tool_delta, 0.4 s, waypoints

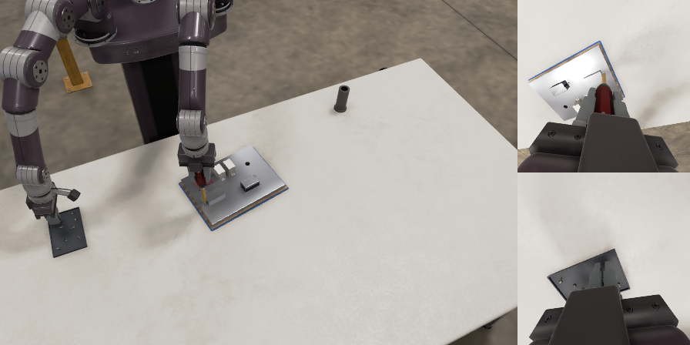R -595 1166 713, -8 100 -1, -17 0 99, 7. L -150 1033 777, 1 100 1, -100 1 4, 30. Base. Camera 1193, 1 79 61, 100 -2 0

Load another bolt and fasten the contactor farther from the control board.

R499500512500500500502 L499500502500499500470 B500500500
